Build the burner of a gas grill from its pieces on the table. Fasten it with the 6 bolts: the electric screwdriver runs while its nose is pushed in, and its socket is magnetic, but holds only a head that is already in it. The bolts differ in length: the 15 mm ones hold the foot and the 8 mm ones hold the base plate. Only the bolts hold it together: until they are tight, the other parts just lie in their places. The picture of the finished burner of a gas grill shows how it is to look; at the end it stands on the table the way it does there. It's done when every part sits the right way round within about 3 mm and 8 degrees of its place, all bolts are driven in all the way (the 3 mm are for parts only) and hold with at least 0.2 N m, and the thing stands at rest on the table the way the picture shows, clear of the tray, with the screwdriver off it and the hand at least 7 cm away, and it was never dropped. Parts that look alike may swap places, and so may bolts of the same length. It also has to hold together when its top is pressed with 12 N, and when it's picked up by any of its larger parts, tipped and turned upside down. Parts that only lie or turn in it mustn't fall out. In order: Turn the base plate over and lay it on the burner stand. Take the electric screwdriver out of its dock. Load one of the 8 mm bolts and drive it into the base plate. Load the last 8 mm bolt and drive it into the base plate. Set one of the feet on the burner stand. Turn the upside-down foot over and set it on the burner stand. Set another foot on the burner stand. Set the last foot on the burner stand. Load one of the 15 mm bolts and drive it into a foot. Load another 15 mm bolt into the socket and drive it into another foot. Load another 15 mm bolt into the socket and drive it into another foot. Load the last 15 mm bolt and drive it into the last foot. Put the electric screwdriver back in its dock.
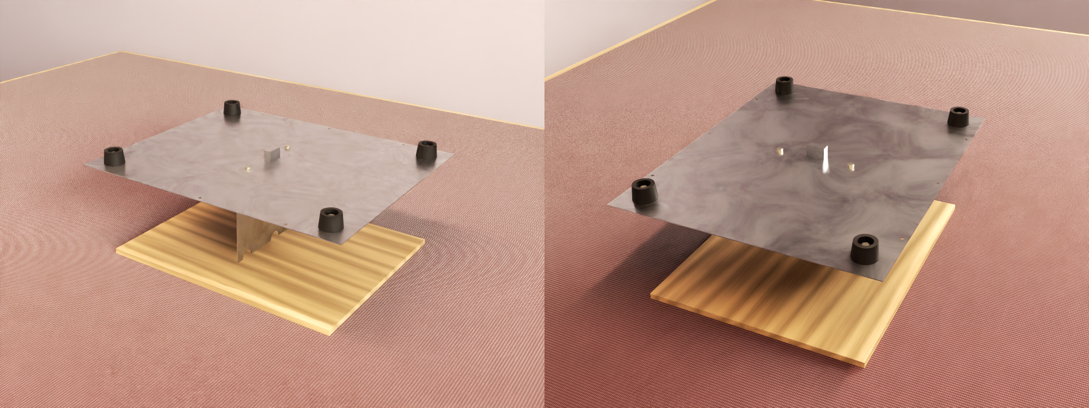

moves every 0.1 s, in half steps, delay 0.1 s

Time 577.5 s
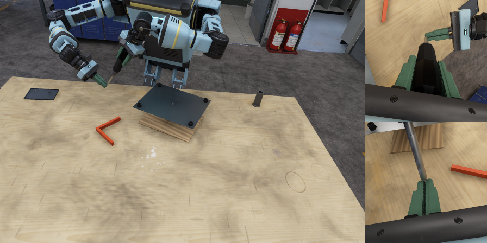C541 R424676510577561481476500403002e348631588 L445637504452587513434454560033e547606502

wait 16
L499500502503494499500
L499500502510482498500
L500500500515472496500
L500498500518468495500
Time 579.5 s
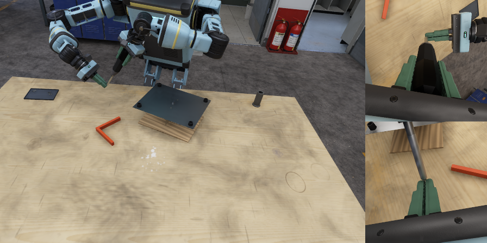C541 R424676510577561481476500403002e348631588 L445637504452587513429453552033e547606502

L500500500518468495500
L500500500518470495500
L500500500518470495500
L499500502518468495500e500490500
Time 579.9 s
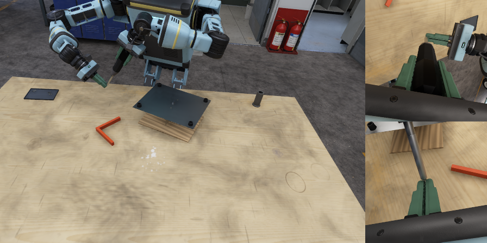C541 R424676510577561481476500403002e348631588 L445637504451586513417450524033e547606502

L499500502518468495500
L499498502515470496500
L500498500515470496500
L500498500518470495500
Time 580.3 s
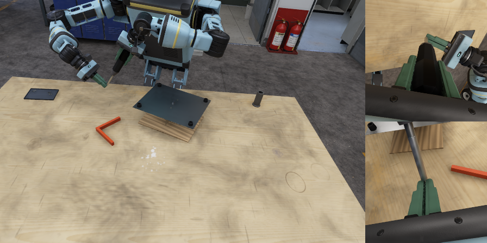C541 R424676510577561481476500403002e348631588 L445637504451586512413451501033e547605502

L500498500518468495500
L502498501518468495500
L502498501517470497500
L502498501518470495500
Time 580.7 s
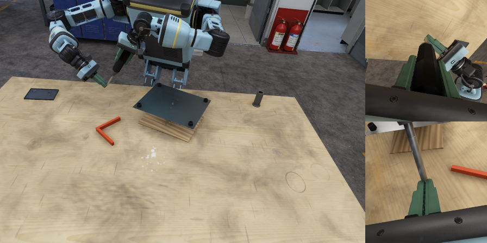C541 R424676510577561481476500403001e348631588 L445637504451586513415455474033e548604502

L500498500513476495500
L500498500507488499500
hold
hold
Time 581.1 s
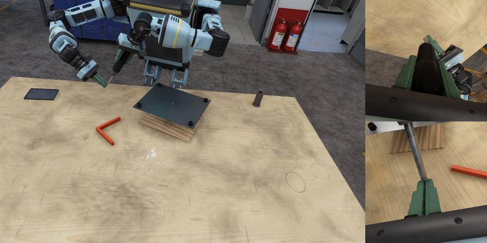C541 R424676510577561481476500403002e348631588 L445637504451586512419459459033e548604502

L500496500500500500500
hold
hold
L502498501500500500500
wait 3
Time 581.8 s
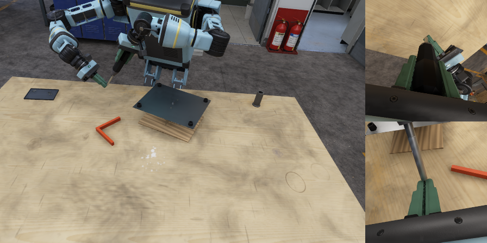C541 R424676510577561481476500403002e348631588 L445637504451586512419459458033e548604502

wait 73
R500502500500500500514
R500502500500500500508
L500496500
hold
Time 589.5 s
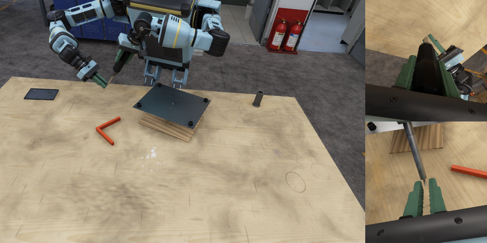C541 R424676509577561481476500403009e348631588 L446637504451586512418460459033e548604502

hold
R499496502 L502494501
R495494502 L504490500e504488500
R485490504500504500500e493488510 L510482494500502500500
R477488506502506501500 L516476490497504496500
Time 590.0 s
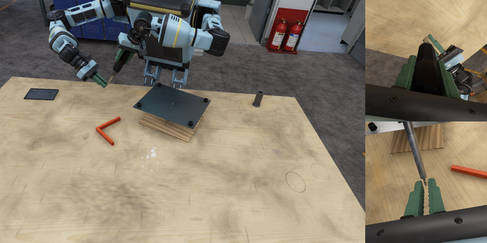C541 R423675510577561481476500403009e348631589 L446637504451586512418460459033e548603502

R468488507506512501500 L522472482495508493500
R462498510511518501500 L528476474495512488500
R460504509513524502500 L531476464492518485500
R460510509515530501500 L532480462489522481500
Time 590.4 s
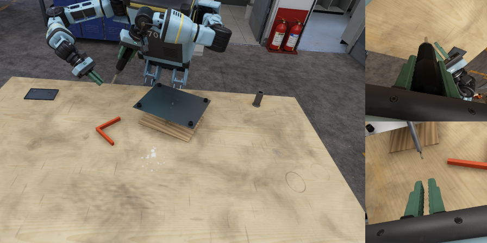C541 R417674511575562477468504405009e345628594 L450632500457589513414464465033e549599502

R460514509517532502500 L532484462488524479500
R460514509519534502500 L531486464488524479500
R461514508517534502500 L533488465488524479500
R460516509517534502500 L535490466486524478500
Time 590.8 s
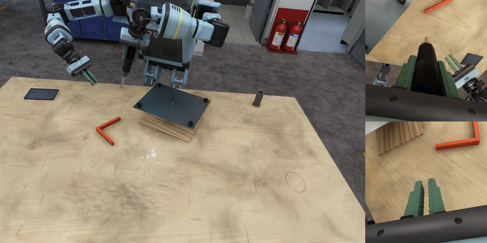C541 R408676513567567468446515417009e343625601 L457628492473596511405476483033e545594503

R460516509519534502500 L532492467487524480500
R460514509517534502500 L532494471487524480500
R462514510517534502500 L527502476489520481500
R460514509519534502500 L522506482492516485500
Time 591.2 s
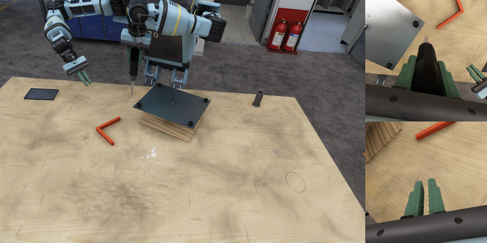C541 R400679515557572461427524436009e342622606 L464627485491599505400491503033e541590504

R459514507518534504500 L515514487494510490500
R460514509516534503500 L508516493498506495500
R462514510517534502500 L504514497499504497500
R460514509517534502500 L503508499e502498501
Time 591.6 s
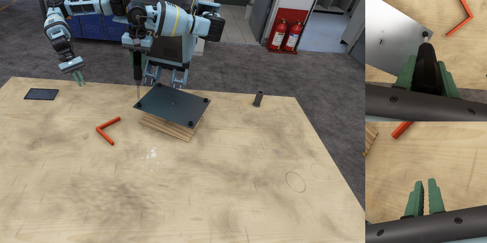C541 R390683517544579458412529463009e341620611 L468631482500600502401499512033e540591504

R458516508519534502500 L502504501
R460516509519534502500
R463522513520534501500
R461512508517532502500
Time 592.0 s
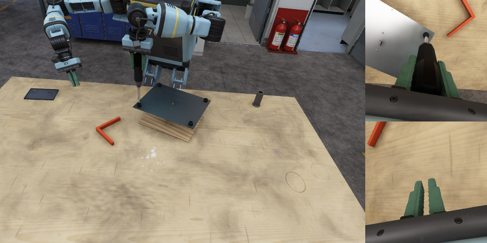C541 R381687519532586460406532491009e341618612 L468632482500600501401500512033e541591504

R458512508516532503500
R460514509516534503500
R460514509519534502500
R460514509519534502500
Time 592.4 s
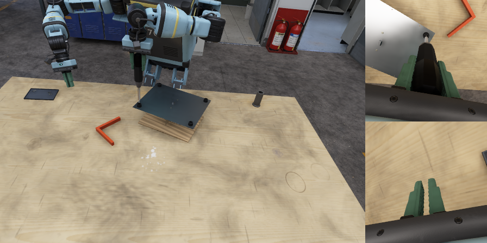C541 R373689521523590463406530515009e341618612 L468632482500600501401500512033e541590504

R461514508517534502500
R460516509517534502500
R460516509519534502500
R462516510519534502500
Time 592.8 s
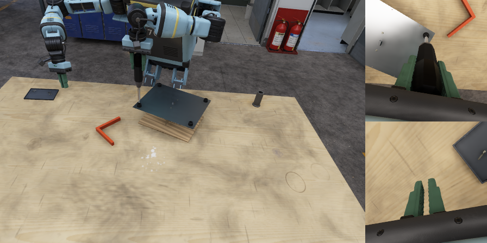C541 R364693523512595473414524546009e341618610 L468632482500600501401500512033e541590504

R463516508517534502500
R460514509516532503500
R460514509519532502500
R460514509519534502500
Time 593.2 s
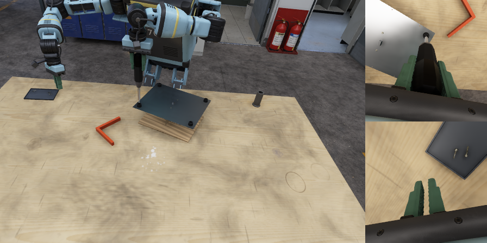C541 R356696524506598482427516566009e342619607 L468632482500600501401500512033e541590504

R460516509517534502500
R463516508516532503500
R467518508514526503500
R475522506511520501500
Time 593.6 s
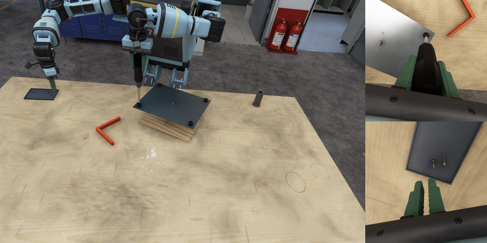C541 R348699526501600494445506583009e343621603 L468632482500600501401500512033e541590504

R485524504506512501500
R492524503504506502500e499504488
R496518500 Le498498499
R498510499
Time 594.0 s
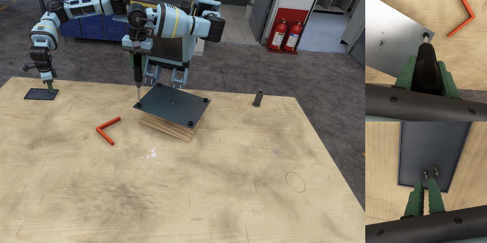C541 R344704527500600500454500589009e343623600 L468632482500600501401500512033e541591504

hold
hold
hold
hold
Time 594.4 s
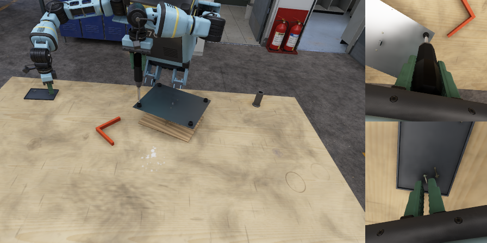C541 R344705527500600500454500589009e343623599 L468632482500600501401500512033e541590504

hold
hold
hold
hold
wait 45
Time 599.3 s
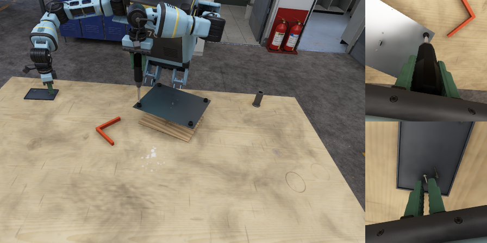C541 R344705527500600500454500589009e343623599 L468632482500600501401500512033e541590504

hold
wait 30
R500502500
R500502500500498500500 L500500500
R499502502500496500500 L500504500
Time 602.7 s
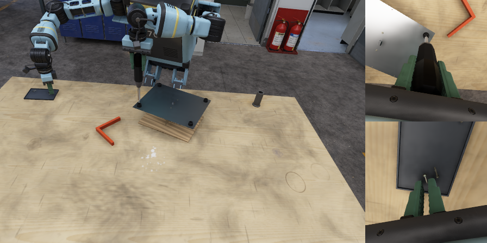C541 R344706527500600500454500589009e343623599 L468632482500600501401500512033e541590504

R499502502500496500500 L500508500
R500502500500496500500 L502508501
R500504500 L501506503
R500506500 L499504502
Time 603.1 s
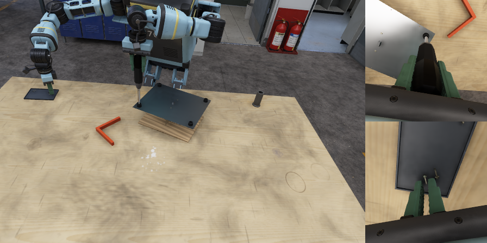C541 R344706527500600500452500587009e343624599 L468634482500600501401500512033e541592504

R502508501
R502508501 L500500500
R500508500
hold
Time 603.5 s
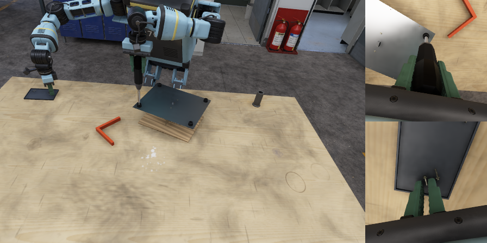C541 R344708527500600500451500587009e343624599 L468635482500600501401500512033e541592504

R499502502
R499502502500500500491 L500498500
hold
L500500500
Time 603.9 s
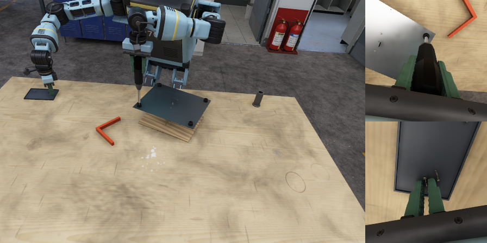C541 R344708527500600500451500587003e343624599 L468635482500600501401500512033e541592504

hold
hold
hold
L499498502
hold
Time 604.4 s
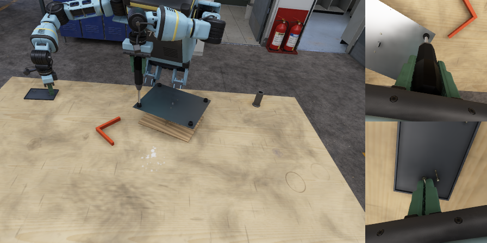C541 R344708527500600500451500587002e343624599 L468635482500600501401500512033e541592504

L500498500
hold
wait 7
L499498502
L499500502
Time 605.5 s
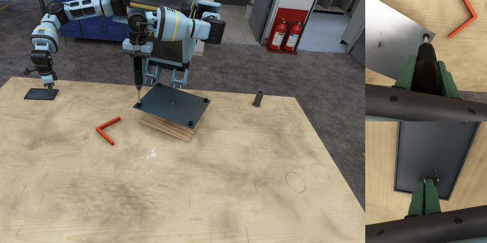C541 R344708527500600500451500587002e343624599 L468636482500600501401500512033e541592504

L499502502
L500504500
L500502500
L500500500
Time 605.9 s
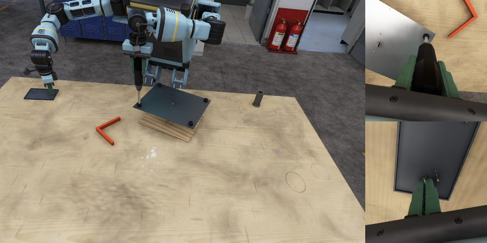C541 R344708527500600500451500587002e343624599 L468637482500600501401500512033e541593503

L500500500
L499500497
L501498498
L504498502
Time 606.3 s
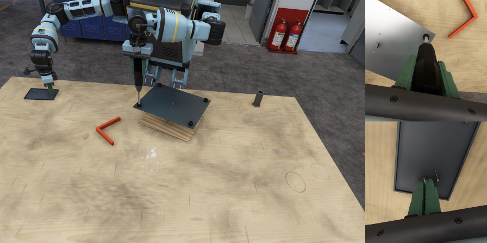C541 R344708527500600500451500587002e343624599 L468637482500600501401499512033e542593503

L502498505
L496498505
L494498499
L498500495501500498500
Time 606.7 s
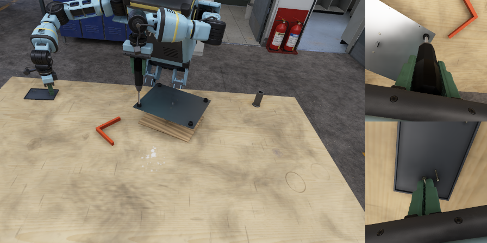C541 R344708527500600500452500587002e343624599 L468637483500600501401500512033e542593503

hold
L503500499
L503502504
L501504503
